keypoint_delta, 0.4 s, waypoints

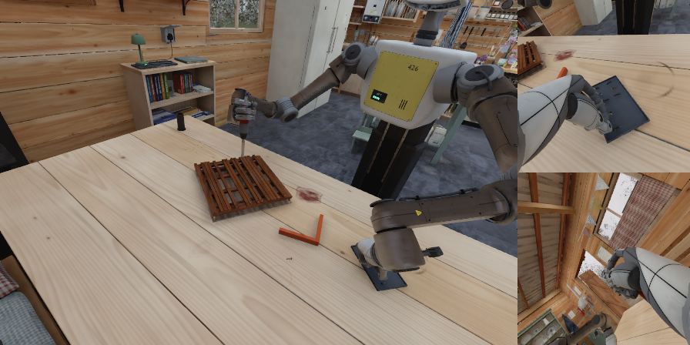R 35 264 734, 78 -24 -58, -63 -36 -69, 0, tips 25 81 121, 25 86 103, 6 46 78, -12 38 72. L 391 580 386, 34 94 -11, 12 -16 -98, 0, tips 19 -45 122, 20 -57 123, 7 -49 68, -11 -46 61. Base. Camera 605, 5 57 82, 100 -9 0

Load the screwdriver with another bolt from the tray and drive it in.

R502499489503501504497498498t503515488i500494499m500501497r499502496 L483483512507497495501500502t500496499i500504498m500500500r500500500 B500500500
